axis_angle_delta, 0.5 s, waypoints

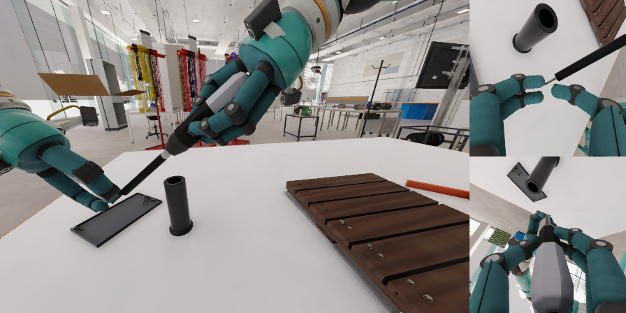R 402 20 228, 0 75 -66, -84 -36 -41, 18, tips 0 -18 144, 12 16 146, -12 18 146. L 397 149 118, 0 -64 -77, -59 -62 52, 8, tips 0 13 129, 12 -12 130, -12 -12 130. Base. Head -4 20. Camera 197 -7 255, 94 -7 -34, -8 -100 0

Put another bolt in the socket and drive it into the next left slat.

right position: 0.6 -4.6 1.3; rotation: -0.67 -0.50 0.55 11.0; gripper: 0.3; thumb: 0.0 2.6 -1.3; index: 0.0 -2.3 -1.1; middle: 0.0 -2.2 -0.9
left position: 1.4 1.3 0.7; rotation: 0.23 0.62 0.75 17.0; gripper: 1.9; thumb: 0.0 0.5 0.0; index: 0.0 -0.6 0.0; middle: 0.0 -0.6 0.0
base: 0.0 0.0 0.0
head: 0.1 0.0
